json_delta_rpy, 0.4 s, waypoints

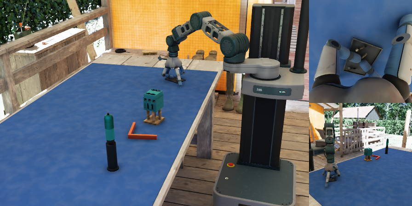R -177 -573 -3, 0 -1 -100, -61 79 0, 3, tips 0 -11 127, 121 0 141, 0 11 127, -122 0 140. Base. Camera 1994 88 823, -86 -32 -40, -33 94 -3

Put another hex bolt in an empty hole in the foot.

{"arm": {"position": {"x": 0.2, "y": 0.6, "z": 7.4}, "rotation": {"roll": 0.2, "pitch": -0.1, "yaw": -0.1}, "grip": 0.00, "thumb": {"thumb_x": 0.0, "thumb_y": 2.2, "thumb_z": -2.2}, "index": {"index_x": -9.6, "index_y": 0.0, "index_z": 7.1}, "middle": {"middle_x": 0.0, "middle_y": -3.6, "middle_z": -3.0}, "ring": {"ring_x": 9.6, "ring_y": 0.0, "ring_z": 7.2}}}
